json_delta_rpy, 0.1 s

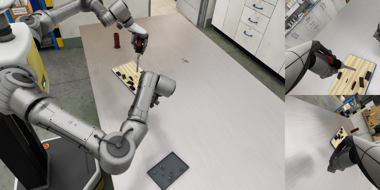R 611 -141 59, 30 13 -95, -39 92 1, 0, tips 19 45 122, 20 57 123, 7 48 70, -11 45 62. L 612 112 210, -7 2 -100, -96 27 8, 1, tips 16 -38 134, 30 -66 138, 5 -45 127, -11 -47 60. Base. Camera 327 -848 794, 22 71 -67, 95 -30 0

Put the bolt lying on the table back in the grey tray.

{"right": {"position": {"x": 1.1, "y": -10.5, "z": -2.7}, "rotation": {"roll": 2.5, "pitch": -4.4, "yaw": 3.8}, "thumb": {"thumb_x": -1.0, "thumb_y": 0.2, "thumb_z": 0.3}}, "left": {"position": {"x": 7.7, "y": -20.0, "z": 2.2}, "rotation": {"roll": -2.4, "pitch": 1.8, "yaw": 0.0}, "grip": 0.00, "thumb": {"thumb_x": 0.0, "thumb_y": 0.0, "thumb_z": -1.0}}}
